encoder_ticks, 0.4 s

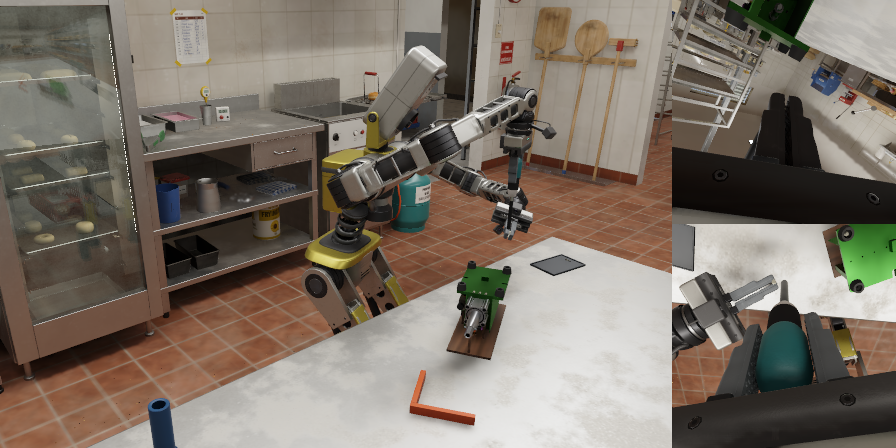R joints 120 3 -89 66 -63 104 -113, 434 27 348, 0 0 -100, -1 -100 0, 34. L joints 39 52 -48 112 -58 39 -45, 428 54 166, 17 -96 -21, 94 23 -26, 2. Torso joints 329. Base. Camera 799 -1554 798, -47 81 -35, 86 51 -1
3418,2085,1041,2796,1330,3236,766,34,2491,2645,1499,3319,1384,2493,1534,2,329,0,0,2048

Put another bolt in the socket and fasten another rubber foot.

3419,2084,1041,2796,1330,3236,766,25,2403,2577,1571,3302,1415,2498,1283,3,329,0,0,2048
